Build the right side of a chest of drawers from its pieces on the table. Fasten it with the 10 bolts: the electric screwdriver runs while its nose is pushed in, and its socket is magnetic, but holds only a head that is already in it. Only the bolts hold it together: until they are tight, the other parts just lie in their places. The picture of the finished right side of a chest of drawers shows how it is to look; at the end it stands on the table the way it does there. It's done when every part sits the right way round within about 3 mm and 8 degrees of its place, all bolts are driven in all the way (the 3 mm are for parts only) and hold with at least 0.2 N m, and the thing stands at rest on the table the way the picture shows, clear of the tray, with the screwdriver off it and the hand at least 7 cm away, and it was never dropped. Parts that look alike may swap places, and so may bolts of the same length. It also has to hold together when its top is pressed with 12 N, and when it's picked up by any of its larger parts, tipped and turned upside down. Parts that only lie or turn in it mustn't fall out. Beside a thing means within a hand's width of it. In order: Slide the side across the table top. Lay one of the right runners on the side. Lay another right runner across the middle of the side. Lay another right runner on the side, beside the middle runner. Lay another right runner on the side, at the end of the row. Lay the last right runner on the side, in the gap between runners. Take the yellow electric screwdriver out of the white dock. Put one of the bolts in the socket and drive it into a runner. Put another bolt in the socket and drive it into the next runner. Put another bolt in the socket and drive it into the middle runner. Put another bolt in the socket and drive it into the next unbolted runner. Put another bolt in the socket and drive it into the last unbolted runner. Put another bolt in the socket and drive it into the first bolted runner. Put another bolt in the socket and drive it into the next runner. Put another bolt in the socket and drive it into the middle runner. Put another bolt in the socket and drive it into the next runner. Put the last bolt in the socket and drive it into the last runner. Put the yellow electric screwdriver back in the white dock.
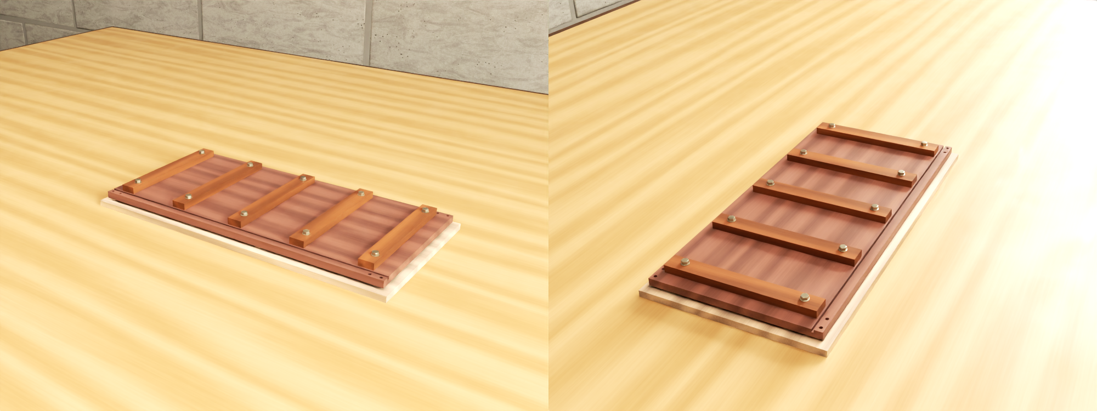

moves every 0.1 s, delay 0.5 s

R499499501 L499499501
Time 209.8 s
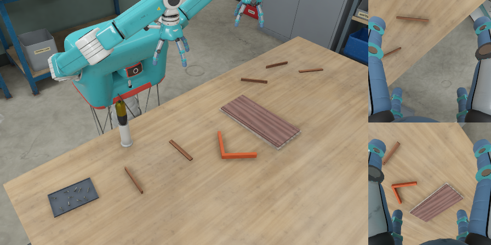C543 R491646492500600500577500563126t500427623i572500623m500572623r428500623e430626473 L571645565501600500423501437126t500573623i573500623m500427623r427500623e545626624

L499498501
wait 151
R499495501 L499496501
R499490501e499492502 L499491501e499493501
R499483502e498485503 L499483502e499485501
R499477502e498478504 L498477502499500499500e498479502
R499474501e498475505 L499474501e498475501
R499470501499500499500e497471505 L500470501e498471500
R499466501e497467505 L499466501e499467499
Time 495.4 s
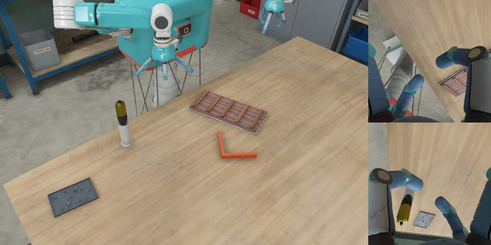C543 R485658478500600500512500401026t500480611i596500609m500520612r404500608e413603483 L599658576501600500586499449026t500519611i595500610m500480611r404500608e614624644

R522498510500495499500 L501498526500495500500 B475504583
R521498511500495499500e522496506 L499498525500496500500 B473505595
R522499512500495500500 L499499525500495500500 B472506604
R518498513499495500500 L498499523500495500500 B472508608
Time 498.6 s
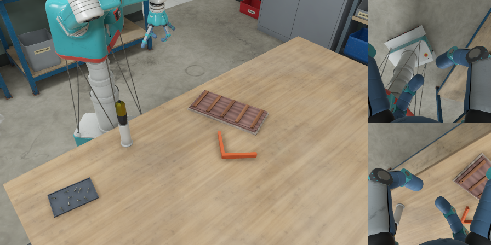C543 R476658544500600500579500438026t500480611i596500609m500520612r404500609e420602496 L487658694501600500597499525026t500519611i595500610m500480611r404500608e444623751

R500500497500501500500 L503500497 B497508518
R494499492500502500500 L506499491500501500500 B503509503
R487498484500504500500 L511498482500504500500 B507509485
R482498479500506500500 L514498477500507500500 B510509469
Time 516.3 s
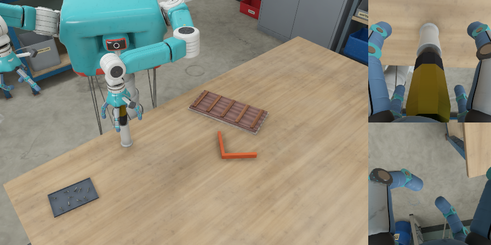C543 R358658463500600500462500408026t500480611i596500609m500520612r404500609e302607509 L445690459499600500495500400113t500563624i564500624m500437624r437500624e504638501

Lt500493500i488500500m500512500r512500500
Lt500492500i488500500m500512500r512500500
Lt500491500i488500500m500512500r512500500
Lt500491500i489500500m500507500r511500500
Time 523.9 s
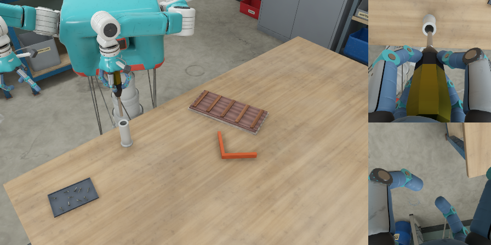C543 R358658463500600500462500408026t500480611i596500609m500520612r404500609e302607509 L445655459500600500495500400027t500521620i521500621m500481620r482500620e500619504

Li462499471m501535473r536499472
Li462499471m501535473r536499472
Li462499471m501535473r536499472
Li462499471m501535473r536499472
Li462499471m501535473r536499472
Li462499471m501535473r536499472
Li462499471m501535473r536499472
Li462499471m501535473r536499472
Li462499471m501535473r536499472
Li462499471m501535473r536499472
Li462499471m501535473r536499472
Li462499471m501535473r536499472
Li462499471m501535473r536499472
Li462499471m501535472r536499472
Li462499471m501535472r536499472
Li462499471m501535473r536499472 B499500499
R497498503 L497497501500501500500i462499471m501535473r536499472 B493500491
R490498507500502500500 L490497500500503500500i462499471m501535473r536499472 B482500474
R479497516499505500500 L477496502499505500500i462499471m501535472r536499472 B471501457
R472497521499507500500 L469495503499506500500i462499471m501535473r536499472 B463500445
R475498518500506500500 L471497501499506500500i462499471m501535473r536499472 B462499441
R484499511500504500500 L482498499500504500500i462499471m501535473r536499472 B466497442
R492500503 L492499498i462499471m501535473r536499472 B476496448
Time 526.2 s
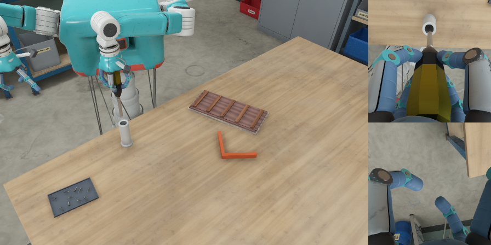C543 R357659464500600500461501408026t500480611i596500609m500520612r404500609e301607512 L444656459499600500493500400027t500521620i521500621m500481620r482500620e499619505

R503499495500499500500 L505497499500499500500i462499471m501535473r536499472 B490495463
R512499486501496500500 L516498497500496500500i462499471m501535473r536499472 B507494478
R519500479501494500500 L524500494500494500500i462499471m501535473r536499472 B524494493
R522500476500493500500 L527500494500494500500i462499471m501535473r536499472 B536496510
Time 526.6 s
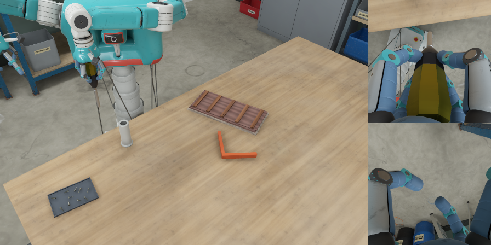C543 R335658495501600500444500417026t500480611i596500609m500520612r404500609e288610549 L419655474499600500474499403027t500521620i521500621m500481620r482500620e478618512

R525499475500493500500 L531499495500493500500i462499471m501535473r536499472 B539497521
R522498482500495500500 L527497499500494500500i462499471m501535473r536499472 B532498522
R512497493500497500500 L515495503500496500500i462499471m501535473r536499472 B517498522
R506496500499498500500 L508494505i462499471m501535473r536499472 B507498523
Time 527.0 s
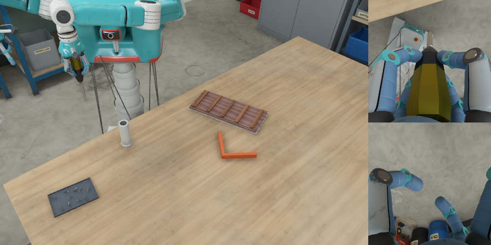C543 R325658508501600499436500423026t500480611i596500609m500520612r404500609e284610567 L407655479499600500465499406027t500521620i521500621m500481620r482500620e469618511

R505496503e504496497 L505495506i462499471m501535473r536499472 B504499520
R504499499 L504498501i462499471m501535473r536499472 B505500529
R508500494500498500500 L510500499501498500500i462499471m502535473r536499472 B506501541
R515499490500496500500 L517499500501496500500i462499471m502535473r536499472 B508502552
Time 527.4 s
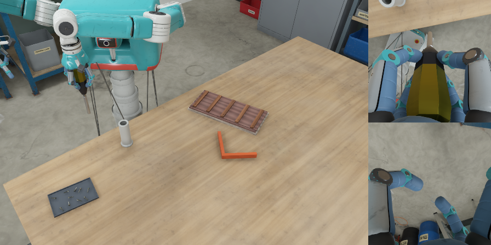C543 R331659487501600500441501419026t500480611i596500609m500520612r404500609e288607544 L414656463499600499471499404027t500521620i521500621m500481620r482500620e480619493

R520498490500496500500 L521497502500496500500i462499471m502535473r536499472 B509503560
R519499491500496500500 L520497503500496500500i462498471m502535473r536499472 B509506566
R517499494500496500500 L518497505500496500500i462498471m502535473r536499472 B510508571
R515498498 L515497506i462498471m502535473r536498472 B512511570
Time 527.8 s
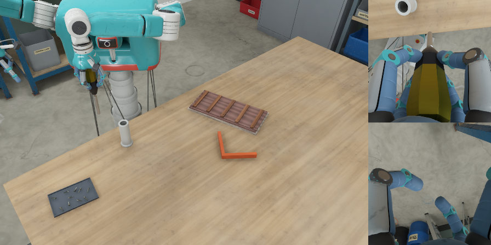C543 R340658477501600500450500414026t500480611i596500609m500520612r404500609e292606531 L426655461499600499481499402027t500521620i521500621m500481620r482500620e488619495

R511498500500499500500 L510498504500499500500i462498471m502535473r536498472 B512513568
R506499502 L505498502i462498471m502535473r536498472 B512516562
R498498505500501500500 L499497500500501500500i462498471m502535473r536498472 B511519554
R494498505500503500500 L496497498500503500500i462498471m502535473r536498472 B510522550
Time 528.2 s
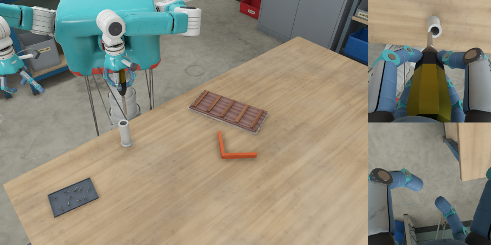C543 R366658457501600500471500404026t500480611i596500609m500520612r404500609e307605500 L453655462499600500504500400027t500521620i521500621m500481620r482500620e508619506

R494498506499503500500 L497497499500503499500i462498471m502535473r536498472 B508525544
R494498505499503500500 L497497498500503499500i462498471m502535473r536498472 B506527537
R491498505500503500500 L495498496500503500500i462498471m502535473r536498472 B504530528
R487499504500503500500 L493498494500503500500i462498471m502535473r536498472 B503532518
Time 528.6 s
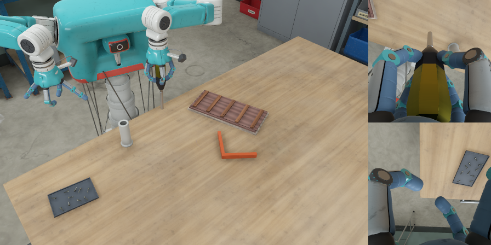C543 R402658442500600500499500400026t500480611i596500609m500520612r404500609e334604466 L484655470499600500532500405026t500521620i521500621m500482620r482500620e526619527

R484499504500504500500 L490497493500504500500i462498471m502535473r536498472 B501534508
R483498503500504499500 L489496493499504500500i462498471m502535473r536498472 B499535500
R484497504500504499500 L488496494499504499500i462498471m502535473r536498472
Li462498471m502535473r536498472
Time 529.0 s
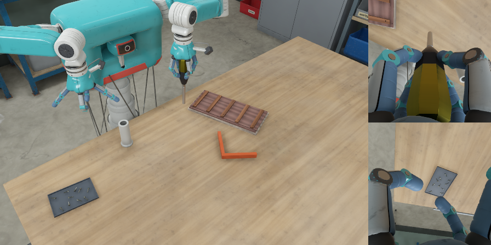C543 R427658436500600500515500401026t500480611i596500609m500520612r404500609e355604445 L503655477500600500546500411026t500521620i521500621m500482620r482500620e533619541

Re501497501 L500498501500500500500i462498471m502535473r536498472
R502499500 L502498502i462498471m502535473r536498472
R502499500500499500500 L501498502i462498471m502535473r536498472
R499499501 Li462498471m502535473r536498472
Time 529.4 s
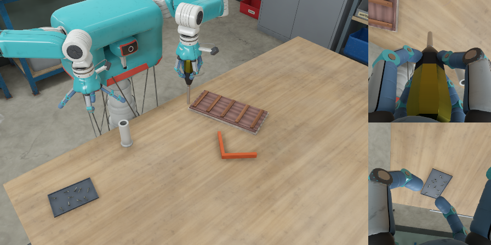C543 R428659436500600500514500401026t500480611i596500609m500520612r404500609e355605442 L505655476499600500545500411026t500521620i521500621m500482620r482500620e531619542

R497498501500500500500 L498497500i462498471m502535473r536498472
R496498501500501500500 L497497499i462498471m502535473r536498472
L497497499500501500500i462498471m502535473r536498472
R498499501 Li462498471m502535473r536498472
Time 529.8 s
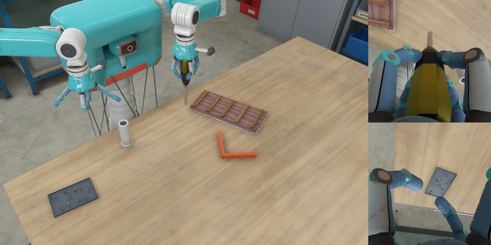C543 R426658437500600500512500401026t500480611i596500609m500520612r404500609e353604443 L503655476500600499544500410026t500521620i521500621m500482620r482500620e530619541

R500499501 L500498501500500500500i462498471m502535473r536498472 B500500500
Li462498471m502535473r536498472
Li462498471m502535473r536498472
R498498501 L498497501i462498471m502535473r536498472
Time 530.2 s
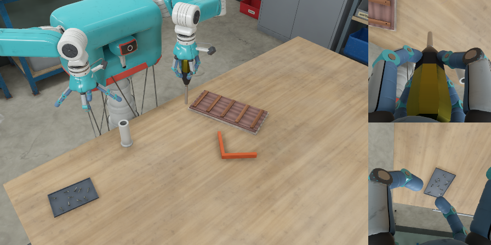C543 R426658437500600500513500401026t500480611i596500609m500520612r404500609e354604442 L504655476500600499545499411026t500521620i521500621m500482620r482500620e530619542

L498497500i462498471m502535473r536498472
L498497500i462498471m502535473r536498472
R499498501 Li462498471m502535473r536498472
Li462498471m502535473r536498472
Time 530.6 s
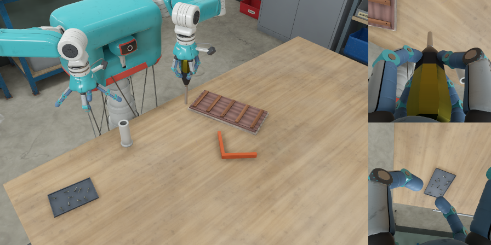C543 R426658437500600500513500401026t500480611i596500609m500520612r404500609e354604442 L504655476500600500545500411026t500521620i521500621m500482620r482500620e530619542

Lt500478487i462498471m502535473r536498472 B502500498
Li462498471m502535473r536498472 B508500498
Li462498471m502535473r536498472 B515500498
Li462498471m502535473r536498472 B515500498
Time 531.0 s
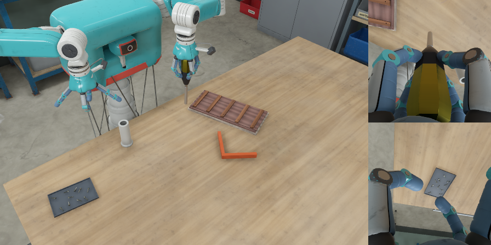C543 R426658437500600500513500401026t500480611i596500609m500520612r404500609e354605442 L503655476500600500545500411026t500521620i521500621m500482620r482500620e529619542

Li462498471m502535473r536498472
R497497503 Li462498471m502535473r536498472
L496495504i462498471m502535473r536498472
R501499500 L501498501i462498471m502535473r536499472
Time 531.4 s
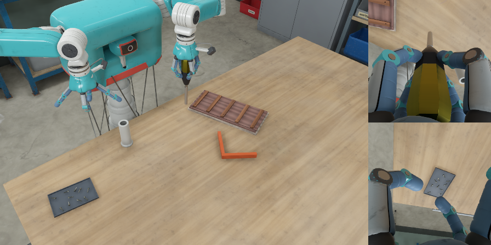C543 R427658436501600500513500401026t500480611i596500609m500520612r404500609e355605441 L504655475500600499545499411026t500521620i521500621m500482620r482500620e530619541

R504500498 L504500500500499500500i462498471m502535473r536499472
Li462498471m502535473r536499472
R499497503 Li462499471m502535473r536499472
Li462499471m502535473r536499472
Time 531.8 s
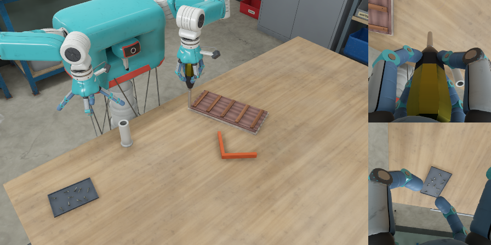C543 R429659432500600501512501401026t500480611i596500609m500520612r404500609e356605439 L507655471499600500544500410026t500521620i521500621m500482620r482500620e533619537

Li462499471m502535473r536499472
Li462499471m502535473r536499472
Li462499471m502535473r536499472 B500500500
Li462499471m502535473r536499472
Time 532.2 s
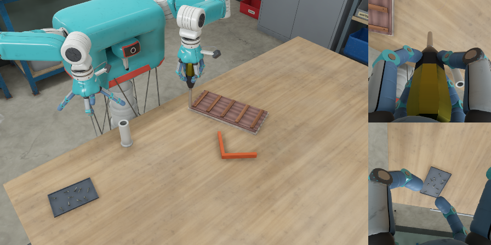C543 R430658432500600500512500401026t500480611i596500609m500520612r404500609e357604438 L507655472500600499545500411026t500521620i521500621m500482620r482500620e534619538

Li462499471m502535473r536499472
Li462499471m502535473r536499472
Li462499471m502535473r536499472
Li462499471m502535473r536499472
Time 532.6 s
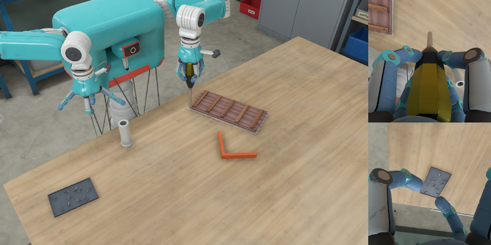C543 R430658433500600500512500401026t500480611i596500609m500520612r404500609e357604438 L507655472500600499545500411026t500521620i521500621m500482620r482500620e533619538

Li462499471m502535473r536499472
Li462499471m502535473r536499472
Li462499471m502535473r536499472
Li462499471m502535473r536499472
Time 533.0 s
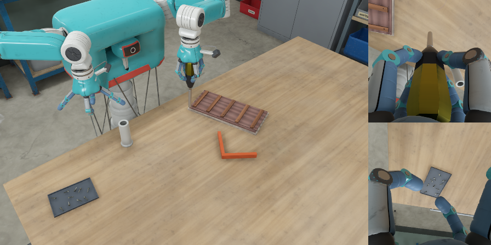C543 R430658433500600500512500401026t500480611i596500609m500520612r404500609e357604438 L507655472500600499545499411026t500521620i521500621m500482620r482500620e533619538

Li462499471m502535473r536499472
Re500507496 Li462499471m502535473r536499472
Re500514493 Li462499471m502535473r536499472
Re500516492 Li462499471m502535473r536499472
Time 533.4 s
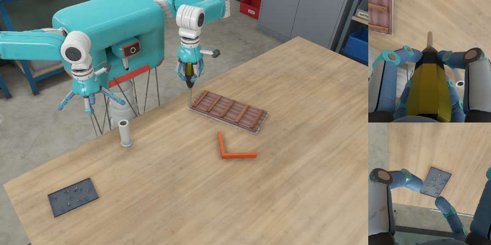C543 R430658433500600500512500401026t500480611i596500609m500520612r404500609e357604438 L507655472500600499545499411026t500521620i521500621m500482620r482500620e533619538

Re501516492 Li462499471m502535473r536499472
Re501515493 Li462499471m502535473r536499472
Re502516493 Li462499471m502535473r536499472
Re503517493 Li462499471m502535473r536499472
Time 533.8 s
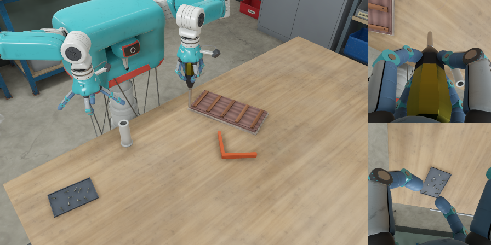C543 R430658433500600500512500401026t500480611i596500609m500520612r404500609e357605438 L507655472500600499545499411026t500521620i521500621m500482620r482500620e533619538

Re503517492 Li462499471m502535473r536499472
Re504517493 Li462499470m502535472r536499471
Re504518493 Li462499470m502535472r536499471
Li462499471m502535473r535499472
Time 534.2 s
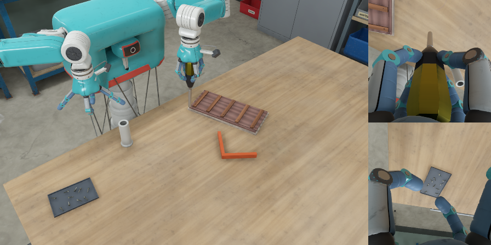C543 R430658433500600500512500401026t500480611i596500609m500520612r404500609e358612434 L507655472500600499545499411026t500521620i521500621m500482620r482500620e533619538

Li462499471m502535473r535499472
Li462499471m502535473r535499472
Li462499471m502535473r535499472
Li462499471m503535473r535499472
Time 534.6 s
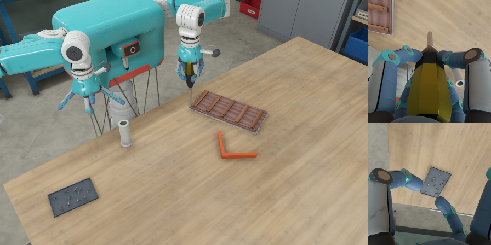C543 R430658433500600500512500401026t500480611i596500609m500520612r404500609e359619431 L507655472500600499545499411026t500521620i521500621m500482620r482500620e533619538

Li462499471m503535473r535499472
Li462499470m503535472r535499471
Li462499470m503535472r535499471
Li462499471m503535473r535499472
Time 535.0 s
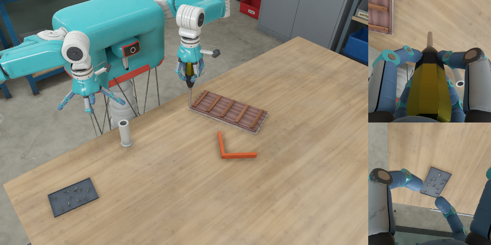C543 R430658433500600500512500401026t500480611i596500609m500520612r404500609e359622430 L507655472500600499545499411026t500521620i521500621m500482620r482500620e533619538

Li462499471m503535473r535499472
Li462499471m503535473r535499472
Li462499470m503535472r535499471
Li461499470m503535472r535499471
Li462499471m503535473r535499472
Li462499470m503535473r535499472
Li462499470m503535473r535499472
Li462499470m503535472r535499471
Li462499471m503535473r535499472
Li462499471m503535473r535499472
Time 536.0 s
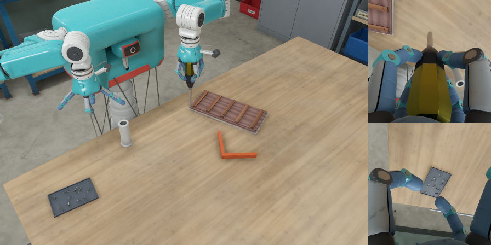C543 R430658433500600500512500401026t500480611i596500609m500520612r404500609e360622430 L507655472500600499545499411026t500521620i521500621m500482620r482500620e533619538

Li461499470m503535473r535499472
Li461499470m503535473r535499472
Li461499470m503535473r535499472
Li462499470m503535473r535499472
Li462499470m503535473r535499472
Li462499470m503535473r535499472
Li461499470m503535473r535499472
Li461499470m503535473r535499472
Li461499470m503535473r535499472
Li461499470m503535473r535499472
Li461499470m503535473r535499472
Li461499470m503535473r535499472
Li461499470m503535473r535499472
Li461499470m503535473r535499472
Li461499470m503535473r535499472
Li461499470m503535473r535499472
Li461499470m503535473r535499472
Li461499470m503535473r535499472
Li461499470m503535473r535499472
Li461499470m503535473r535499472
Li461499470m503535473r535499472
Li461499470m503535473r535499472
R499500500t500492500m500508499 L501498503i461499470m503535473r535499472
R498503498t500488501m500512500 L503498507i461499470m503535473r535499472
R496507495500501500500t500494500m500507500 L508498514i461499470m503535473r535499472e512498513
R493511492500502500500t500493503m500511506 L514499523i461499470m503535473r535499472e519493523
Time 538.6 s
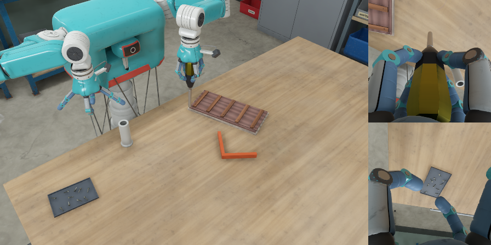C543 R430658433500600500512500401026t500480611i596500609m500520612r404500609e360622430 L507655472500600499545499411026t500521620i521500621m500482620r482500620e533619538

R491515490500502500500t500495503m500509506 L520500531i461499470m503535473r535499472
R489518487500503500500t500488510m500516511 L523500536i461499470m503535473r535499472
R488521485499503500500t500493506m500507505 L525501539i461499470m503535473r535499472
R488522485499503500500t500487507m500511505 L525501540i461499470m503535473r535499472
R488522486500503500500t500485503m500515502 L525501540i461499470m503535473r535499472
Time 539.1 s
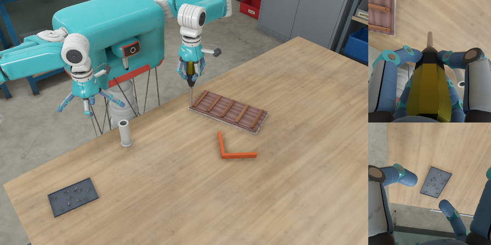C543 R429660431500600501512500401044t500471612i596500609m500528611r404500609e359623430 L509655475500600499545499411026t500521620i521500621m500482620r482500620e536618540

R488521484500503500500t500480502m500519501 L525501540i461499470m503535473r535499472
R488521484500503500500t500485500 L526501540i461499470m503535473r535499472
R489521485499503500500 L526500540i461499470m503535473r535499472
R488521485499503500500t500497500 L526499540i461499470m503535473r535499472e509500545
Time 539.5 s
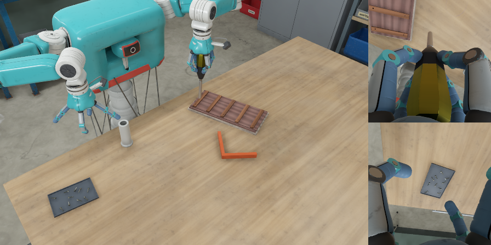C543 R425669426500600500508500400068t500461620i596500609m500542622r404500609e354626431 L519657489500600499545499411026t500521620i521500621m500482620r482500620e547618555

R488520485500503500500 L525499539i461499470m503535473r535499472
R488520485500503499500 L525500539i461499470m503535473r535499472
R489521485499503499500 L525500539i461499470m503535473r535499472
R489520487499503500500 L523500538i461499470m503535473r535499472
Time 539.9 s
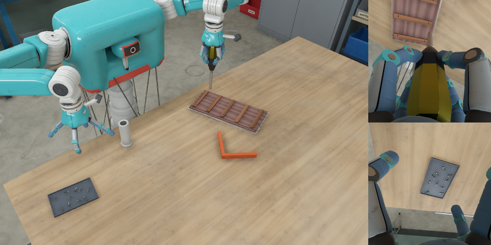C543 R420679419500600501503501400104t500441623i596500609m500559623r404500609e349629432 L530658506500600499545499411026t500521620i521500621m500482620r482500620e556620573

R490517488500503500500 L520499534i461499470m503535473r535499472
R492513490500502500500 L515499526i461499470m503535473r535499472
R494508493 L510498517i461499470m503535473r535499472
R497503496 L505497509i461499470m503535473r535499472
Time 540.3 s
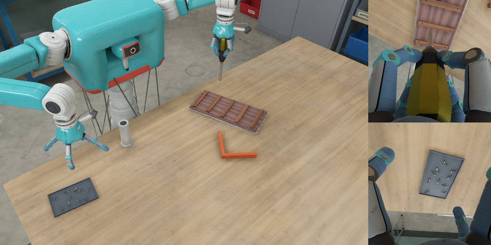C543 R416687413500600501499501400110t500438623i596500609m500562623r404500609e346632433 L540659521500600499545499411026t500521620i521500621m500482620r482500620e559621592

L502497504i461499470m503535473r535499472
Li461499470m503535473r535499472
Li461499470m503535473r535499472
Li461499470m503535473r535499472
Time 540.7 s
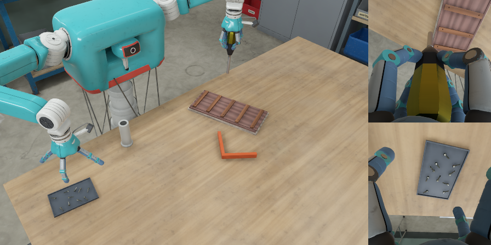C543 R411696407500600500495500400110t500438623i596500609m500562623r404500609e344634434 L550660537500600499545499411026t500521620i521500621m500482620r482500620e558621608

Li461499470m503535473r535499472
Li461499470m503535473r535499472
Li461499470m503535473r535499472
Li461499470m503535473r535499472
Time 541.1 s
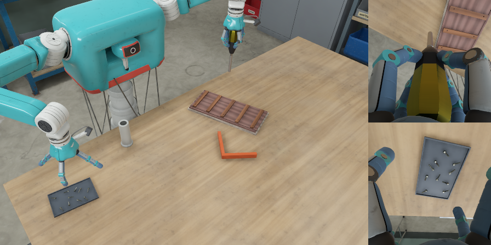C543 R411698405500600500495500400110t500438623i596500609m500562623r404500609e344635434 L552660539500600499545499411026t500521620i521500621m500482620r482500620e557621611

Li461499470m503535473r535499472
Li461499470m503535473r535499472
Li461499470m503535473r535499472
Li461499470m503535473r535499472
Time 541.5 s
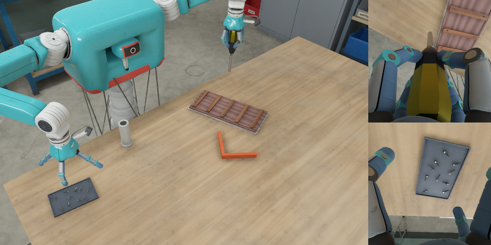C543 R411698405500600500495500400110t500438623i596500609m500562623r404500609e344635434 L552660539500600499545499411026t500521620i521500621m500482620r482500620e557621610

Li461499470m503535473r535499472
Li461499470m503535473r535499472
Li461499470m503535473r535499472
Li461499470m503535473r535499472
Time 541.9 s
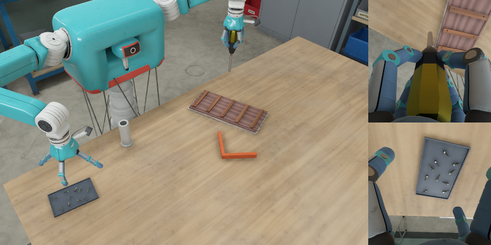C543 R411698405500600500495500400110t500438623i596500609m500562623r404500609e344635434 L552660539500600499545499411026t500521620i521500621m500482620r482500620e557621610

Li461499470m503535473r535499472
Li461499470m503535473r535499472
Li461499470m503535473r535499472
Li461499470m503535473r535499472
